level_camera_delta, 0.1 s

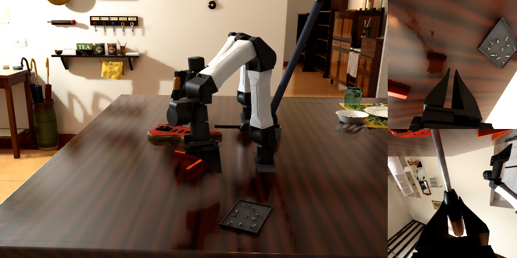R -73 333 1596, -48 7 -87, 88 3 -48, 29. L 78 441 1070, 12 96 -25, -5 -25 -97, 12. Camera 1262, 0 28 96, 100 -1 0

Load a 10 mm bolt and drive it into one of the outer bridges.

R500500500500500500490 L518502462506469506501
